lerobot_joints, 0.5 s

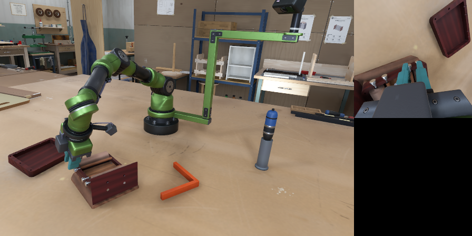R joints 10 63 45 57 -100 118 12, 525 2 87, -16 -45 -88, -34 -81 48, 17. Camera 928 512 450, -85 -39 -35, -44 90 5
{"j1.pos": 9.6, "j2.pos": 62.6, "j3.pos": 45.1, "j4.pos": 56.5, "j5.pos": -99.6, "j6.pos": 118.5, "j7.pos": 12.1, "grip.pos": 18}

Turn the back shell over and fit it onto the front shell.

{"j1.pos": 24.5, "j2.pos": 53.0, "j3.pos": 51.1, "j4.pos": 65.1, "j5.pos": -94.9, "j6.pos": 114.3, "j7.pos": 0.2, "grip.pos": 35}
